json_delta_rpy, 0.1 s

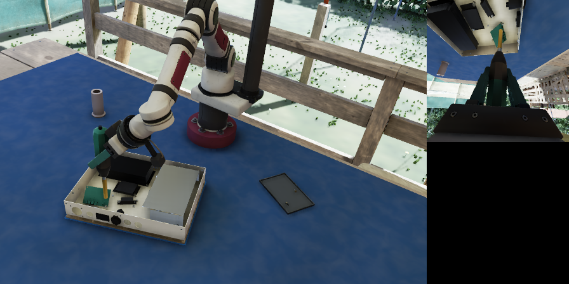R 477 -28 170, 8 -65 -75, 99 12 0, 34. Camera 969 546 768, -71 -39 -58, -54 84 9

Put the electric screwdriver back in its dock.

{"arm": {"position": {"x": -1.3, "y": -0.9, "z": 1.0}, "grip": 0.00}}
